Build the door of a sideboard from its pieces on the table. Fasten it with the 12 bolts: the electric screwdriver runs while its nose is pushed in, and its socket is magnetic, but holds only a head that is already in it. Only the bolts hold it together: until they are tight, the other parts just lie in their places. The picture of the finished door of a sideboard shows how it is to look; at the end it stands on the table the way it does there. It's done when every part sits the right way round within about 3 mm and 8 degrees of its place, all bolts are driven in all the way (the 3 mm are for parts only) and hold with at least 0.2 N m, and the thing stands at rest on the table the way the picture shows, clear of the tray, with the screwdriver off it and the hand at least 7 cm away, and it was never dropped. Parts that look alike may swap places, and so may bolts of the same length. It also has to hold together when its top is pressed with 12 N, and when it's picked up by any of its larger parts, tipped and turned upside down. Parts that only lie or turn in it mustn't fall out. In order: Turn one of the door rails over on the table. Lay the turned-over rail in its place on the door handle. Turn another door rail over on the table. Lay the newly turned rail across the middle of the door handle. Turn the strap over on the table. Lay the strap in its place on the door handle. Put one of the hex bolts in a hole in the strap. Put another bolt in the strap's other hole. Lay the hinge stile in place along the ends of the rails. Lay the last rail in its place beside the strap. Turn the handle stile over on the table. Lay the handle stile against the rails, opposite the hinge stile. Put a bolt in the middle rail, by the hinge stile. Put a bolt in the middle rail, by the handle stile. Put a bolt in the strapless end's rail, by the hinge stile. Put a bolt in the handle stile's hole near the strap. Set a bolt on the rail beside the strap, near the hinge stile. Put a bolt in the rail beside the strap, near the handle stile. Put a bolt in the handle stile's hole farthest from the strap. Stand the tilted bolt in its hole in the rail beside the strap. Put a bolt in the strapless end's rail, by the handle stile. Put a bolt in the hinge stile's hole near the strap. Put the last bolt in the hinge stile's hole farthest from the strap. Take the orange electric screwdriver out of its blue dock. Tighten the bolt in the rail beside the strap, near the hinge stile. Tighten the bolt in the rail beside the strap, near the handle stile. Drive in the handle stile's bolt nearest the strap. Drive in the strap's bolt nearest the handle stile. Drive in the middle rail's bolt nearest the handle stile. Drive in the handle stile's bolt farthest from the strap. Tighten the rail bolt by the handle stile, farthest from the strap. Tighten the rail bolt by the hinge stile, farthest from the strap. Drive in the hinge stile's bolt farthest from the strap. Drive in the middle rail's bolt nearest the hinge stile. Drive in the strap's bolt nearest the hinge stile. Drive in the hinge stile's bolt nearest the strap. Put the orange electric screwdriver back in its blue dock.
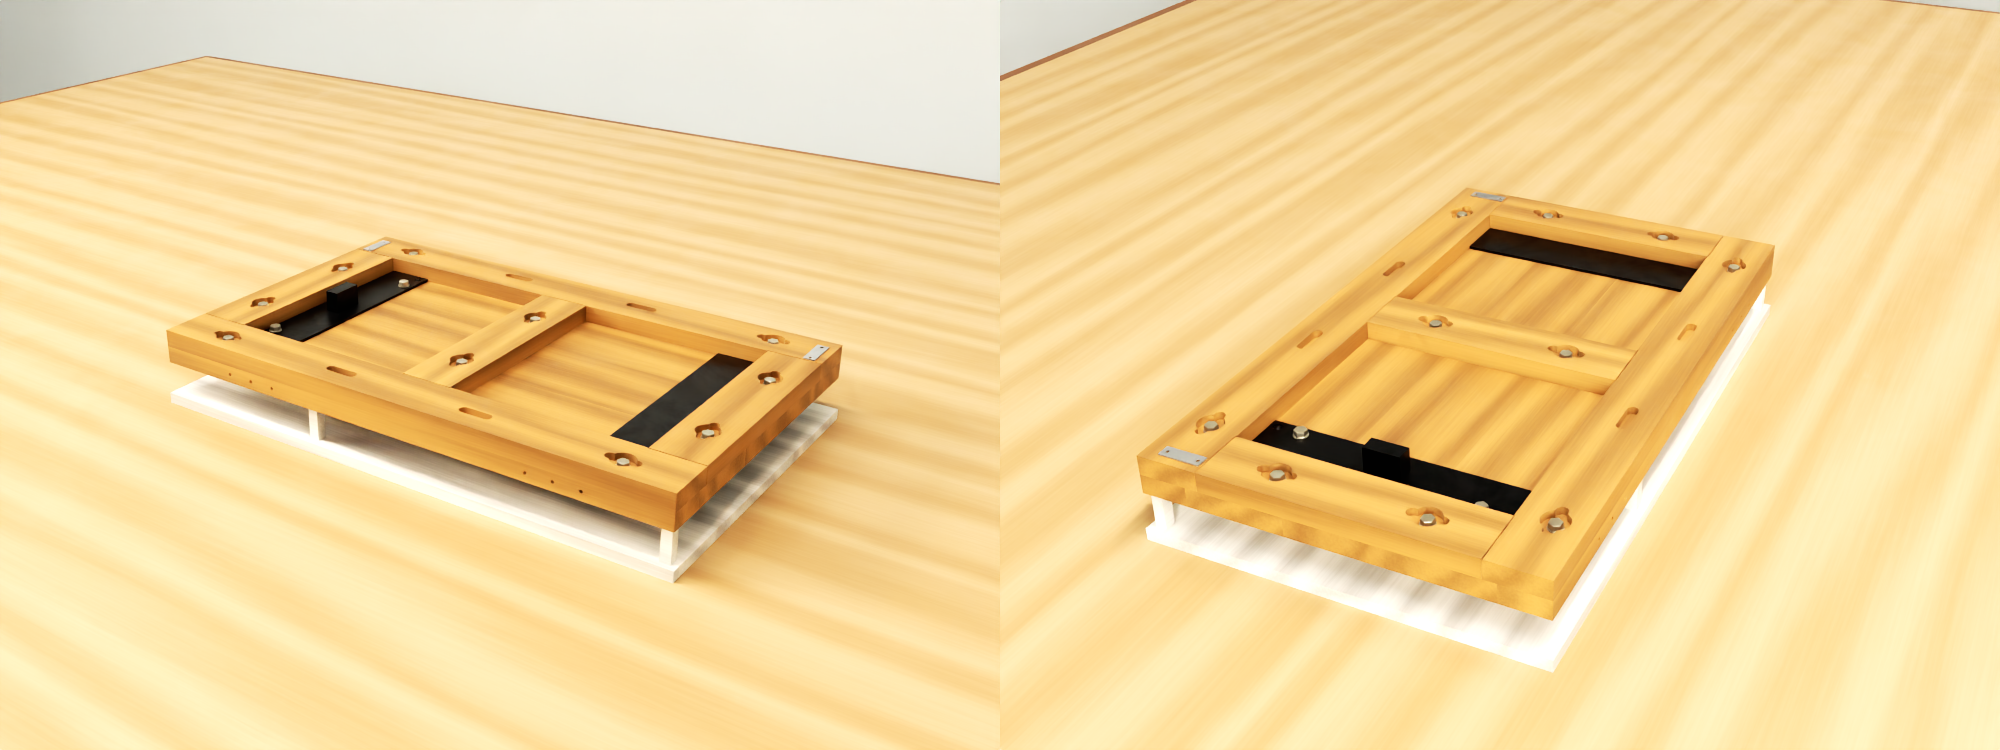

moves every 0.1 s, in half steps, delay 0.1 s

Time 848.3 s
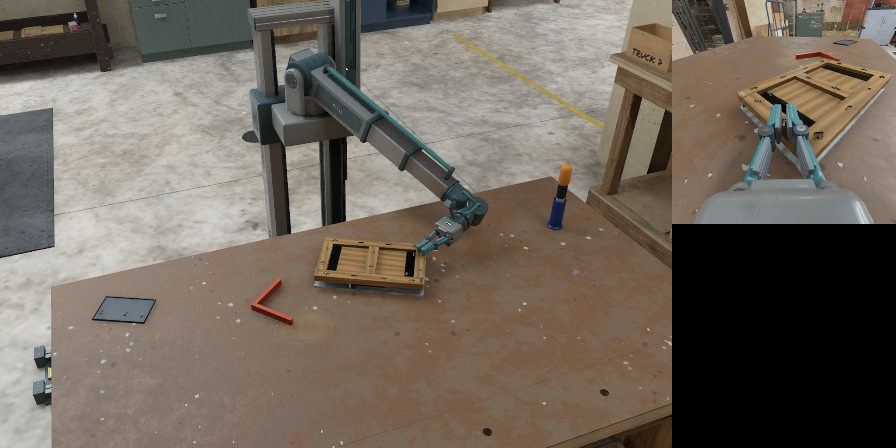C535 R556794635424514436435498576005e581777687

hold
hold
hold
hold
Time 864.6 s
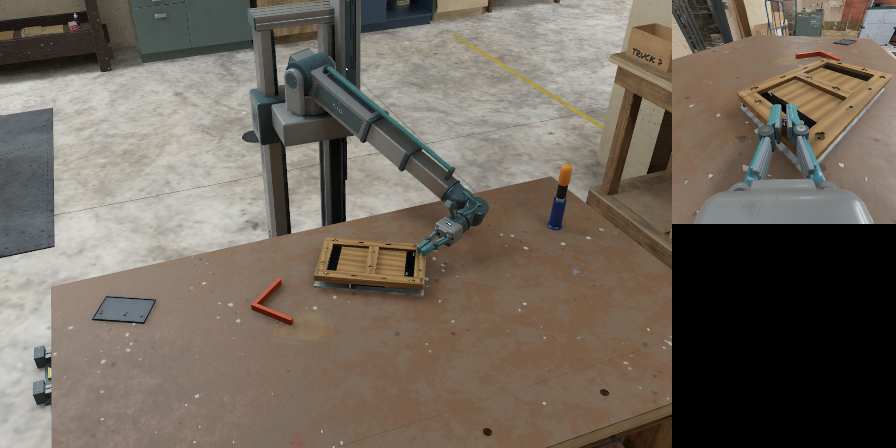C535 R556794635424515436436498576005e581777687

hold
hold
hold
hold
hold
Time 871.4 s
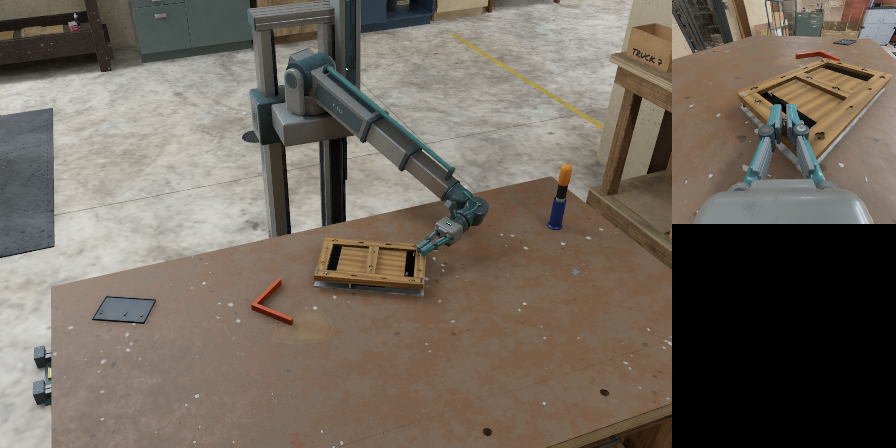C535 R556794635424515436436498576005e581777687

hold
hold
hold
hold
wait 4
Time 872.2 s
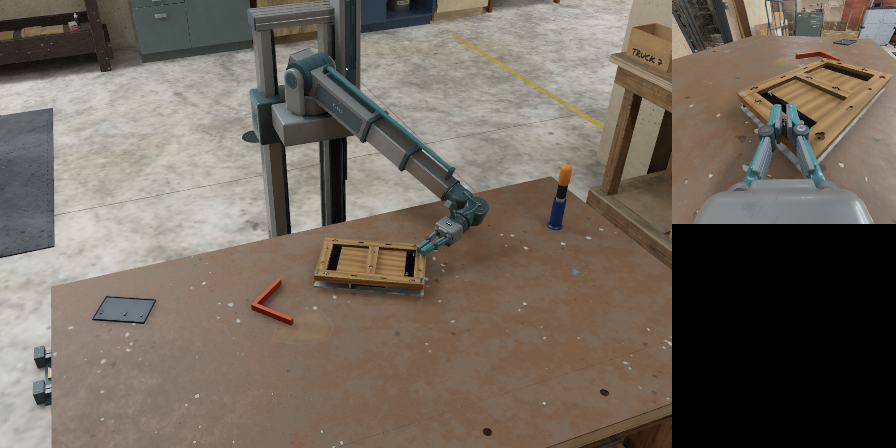C535 R556794635424515436436498576005e581777687

hold
hold
hold
hold
hold
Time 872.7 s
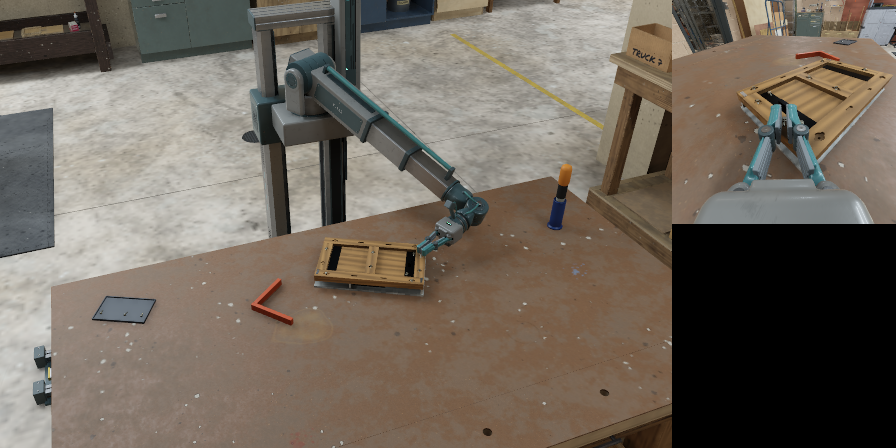C535 R556794635424515436436498576005e581777687

hold
hold
hold
hold
hold
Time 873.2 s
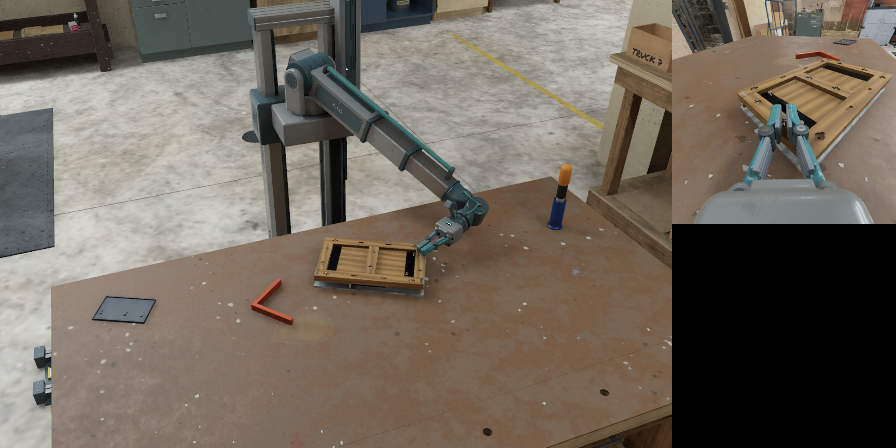C535 R556794635424515436436498576005e581777687

hold
hold
hold
hold
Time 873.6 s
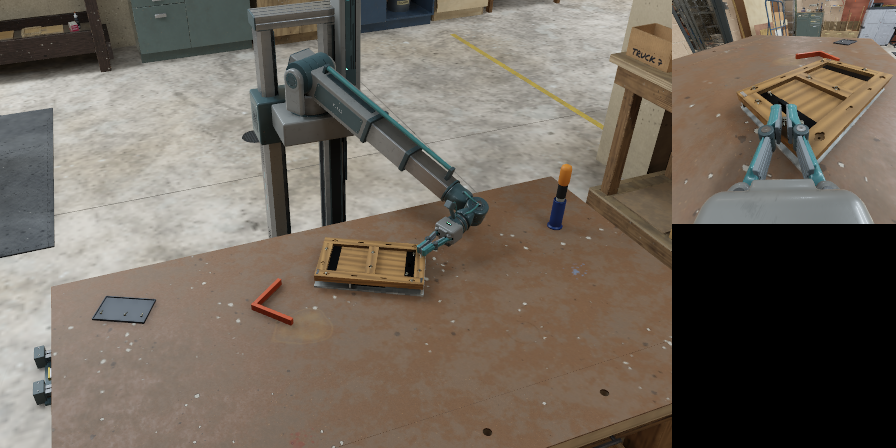C535 R556794635424515436436498576005e581777687

hold
hold
hold
hold
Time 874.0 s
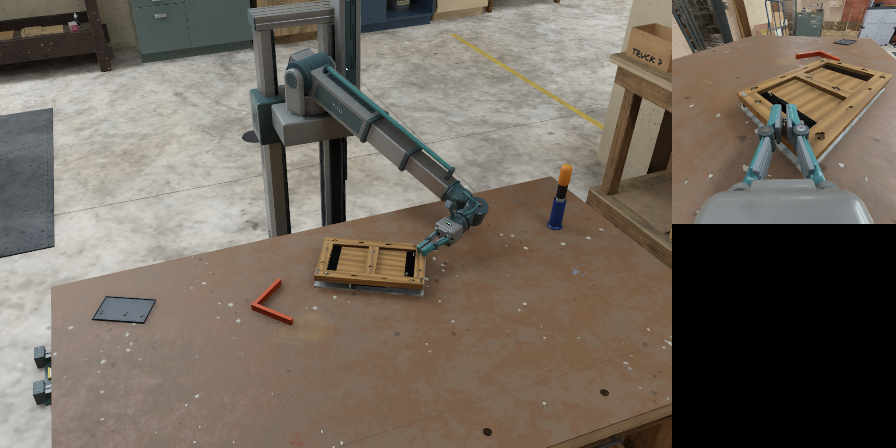C535 R556794635424515436436498576005e581777687

hold
hold
hold
hold
hold
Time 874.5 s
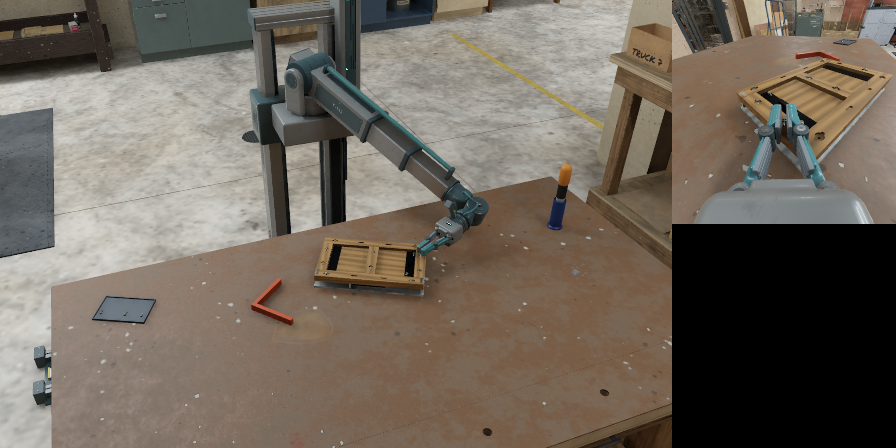C535 R556794635424515436436498576005e581777687

hold
hold
hold
hold
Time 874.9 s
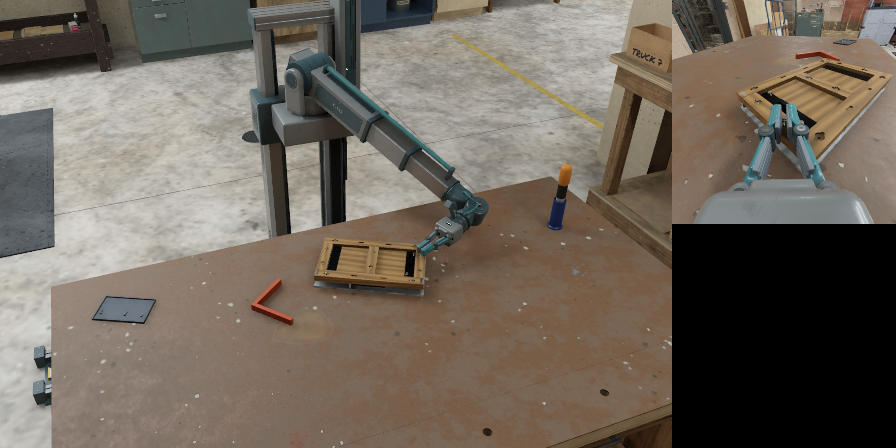C535 R556794635424515436436498576005e581777687

hold
R500500497
R499500498
R498498501
R497500503
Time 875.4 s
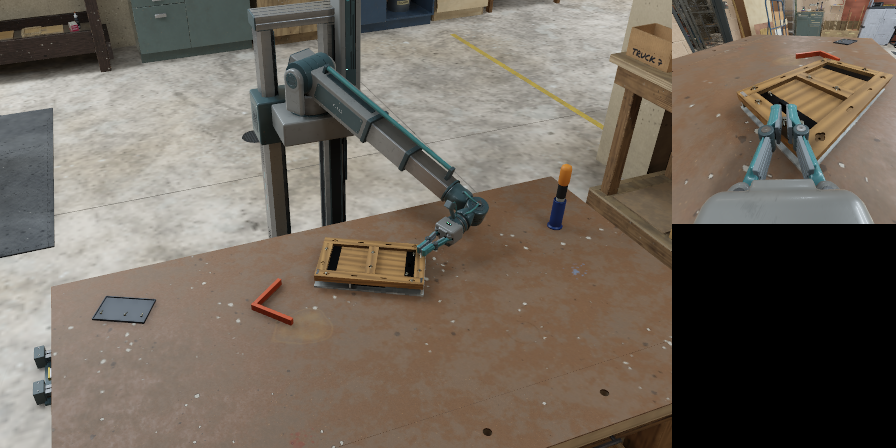C535 R556794635424515437436498576005e581777686

hold
R498504501
R500504500
R500504500
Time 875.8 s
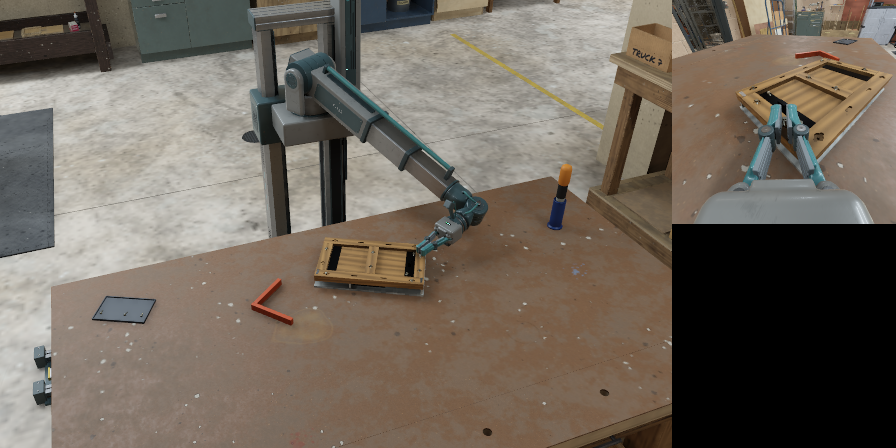C535 R555794635424515436435498576005e581777687

R500506500
hold
hold
hold
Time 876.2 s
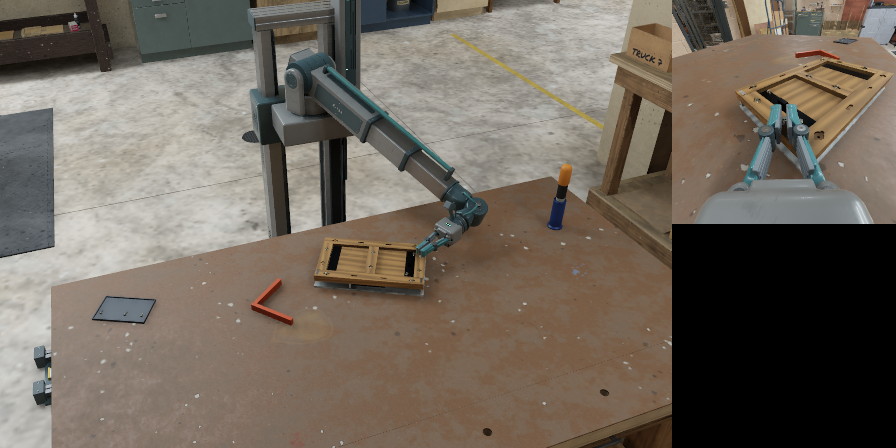C535 R555795635424515436436498576005e581777687

hold
hold
hold
hold
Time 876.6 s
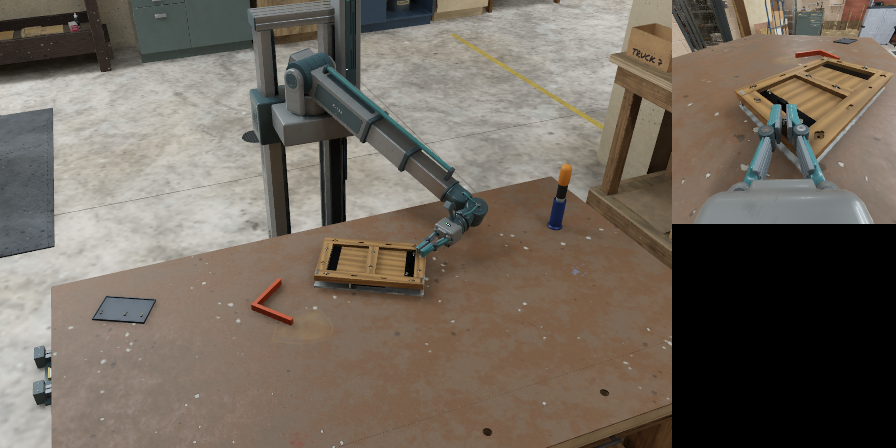C535 R555795635424515436436498576005e581777687

hold
hold
hold
hold
hold
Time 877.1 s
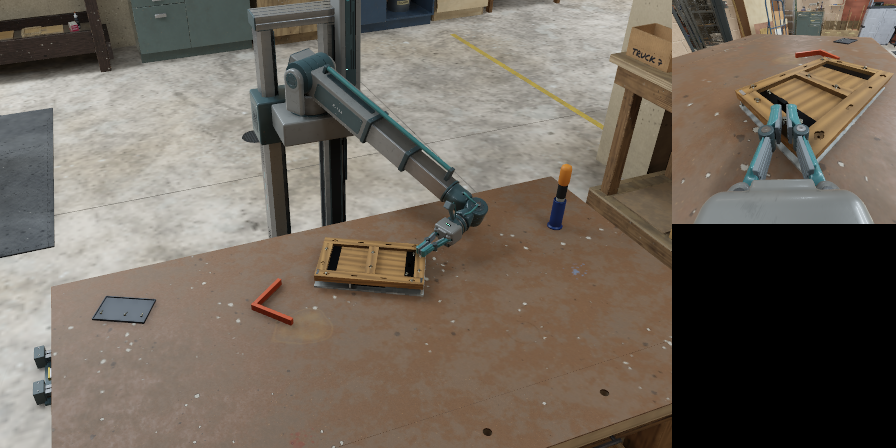C535 R555795635424515436436498576005e581777687

hold
hold
hold
hold
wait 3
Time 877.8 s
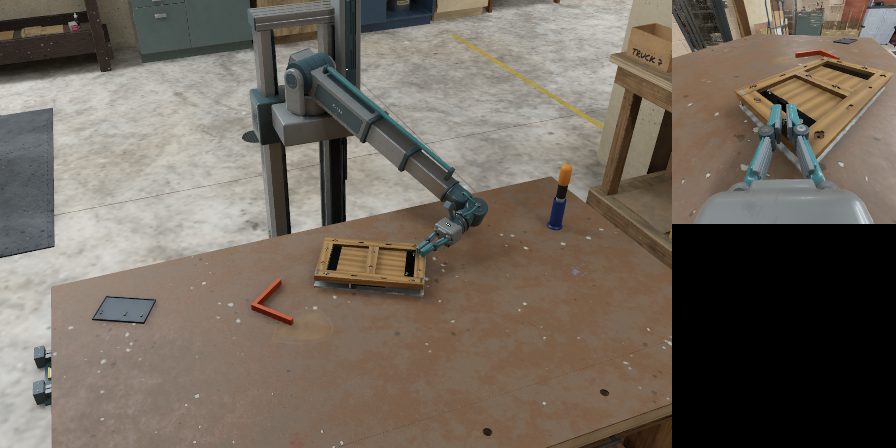C535 R555795635424515436436498576005e581777687

hold
hold
hold
hold
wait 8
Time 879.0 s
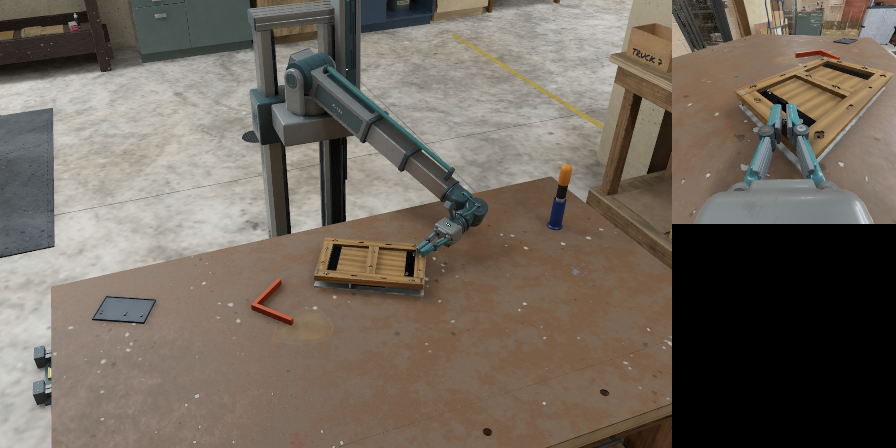C535 R555795635424515436436498576005e581777687

hold
hold
hold
hold
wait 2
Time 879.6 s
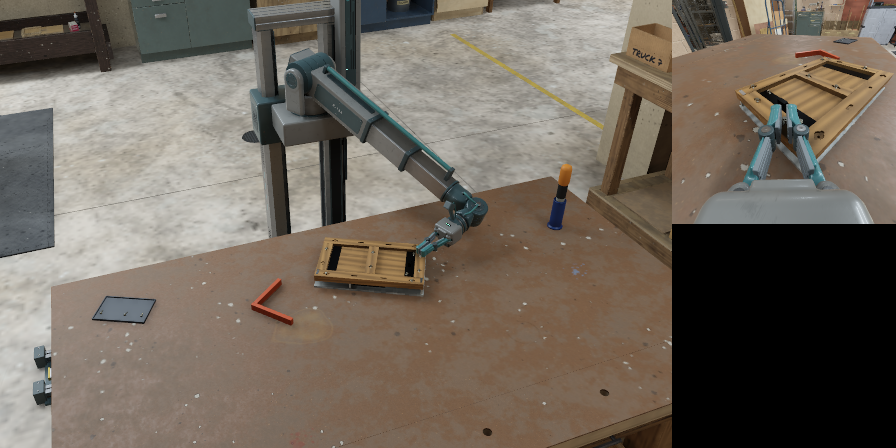C535 R555795635424515436436498576005e581777687

hold
hold
hold
hold
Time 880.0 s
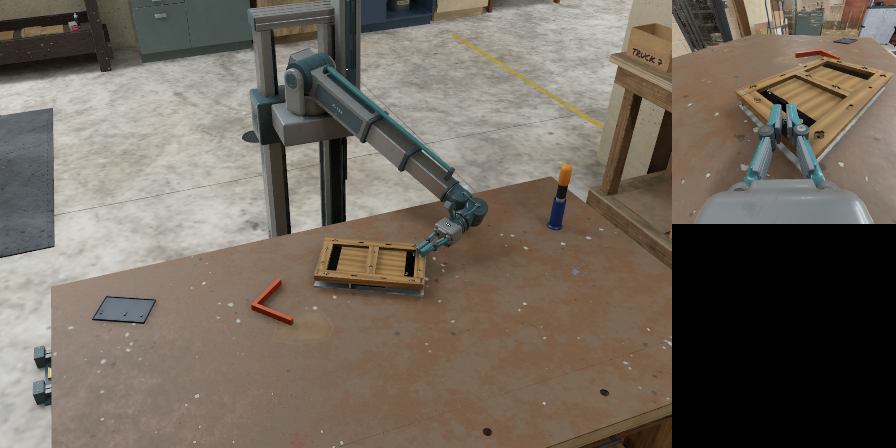C535 R555795635424515436436498576005e581777687

hold
hold
hold
hold
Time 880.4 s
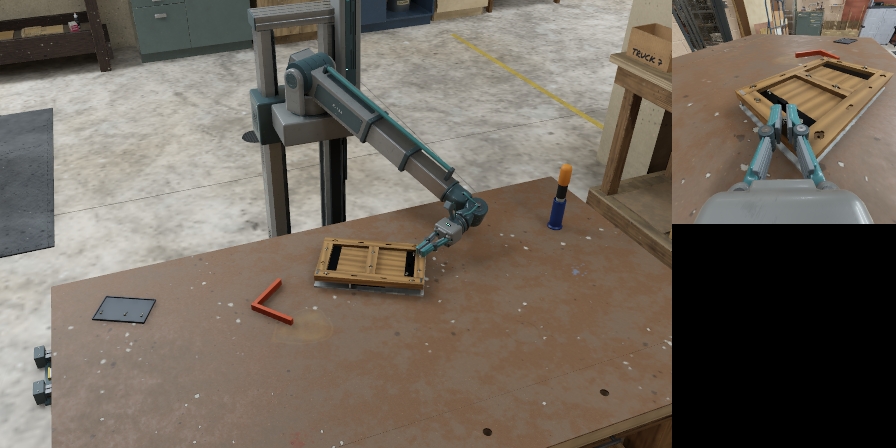C535 R555795635424515436436498576005e581777687

hold
hold
hold
hold
R500502500
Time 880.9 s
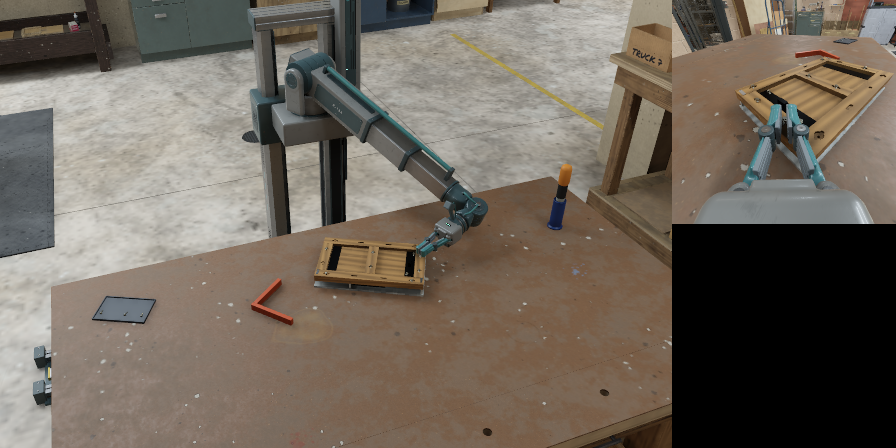C535 R555795635424515436436498576005e581777687

R500504500
hold
R500504500500500500514
R500502500500500500507
hold
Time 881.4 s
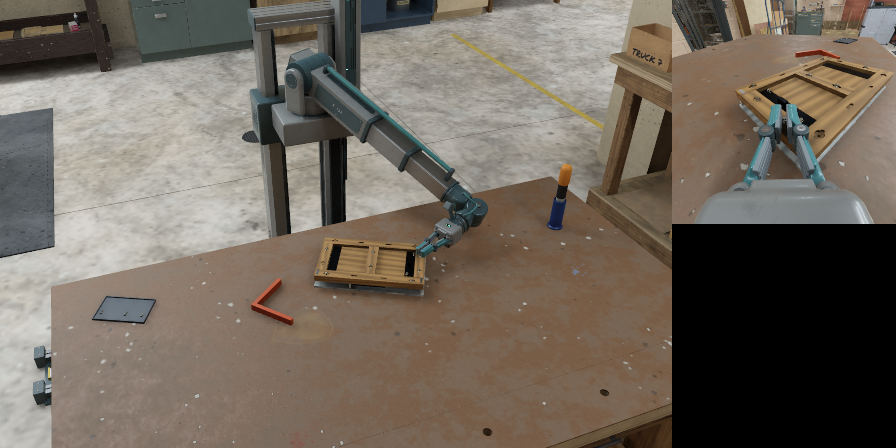C535 R555795635424515436435498576005e581778687

hold
hold
hold
R500498500
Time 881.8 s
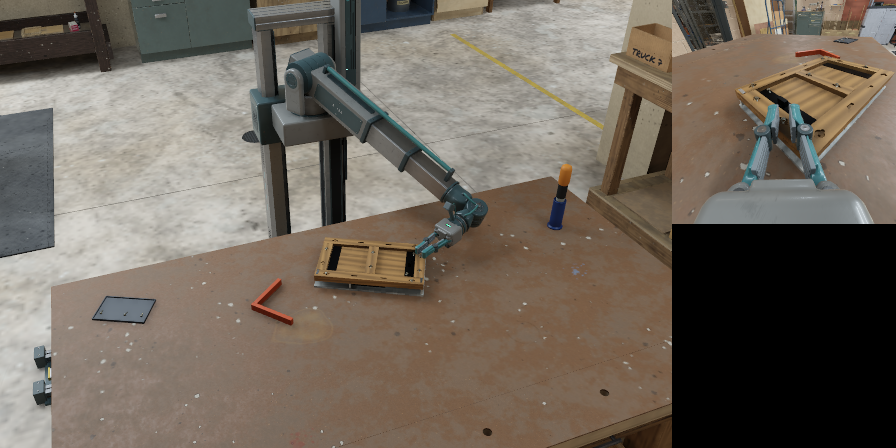C535 R555795635424515436435498576013e581778687

R500484500
R502468499
R500458500
R500458500
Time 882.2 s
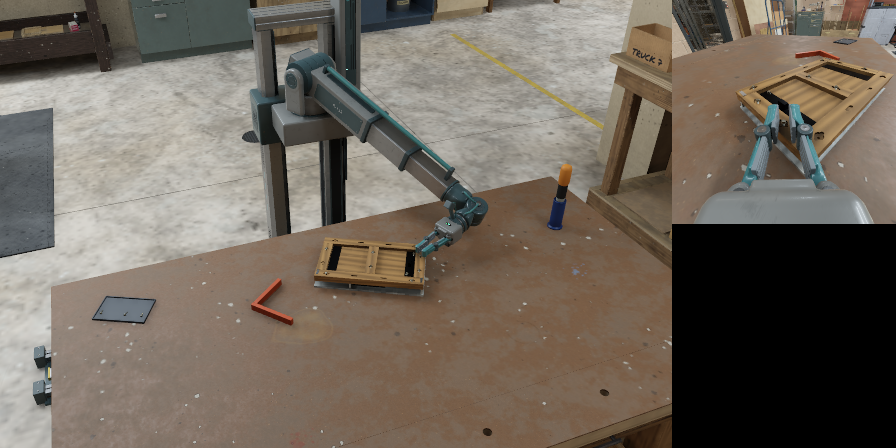C535 R555792635424515436436498576013e581774687

R500470500
hold
hold
hold
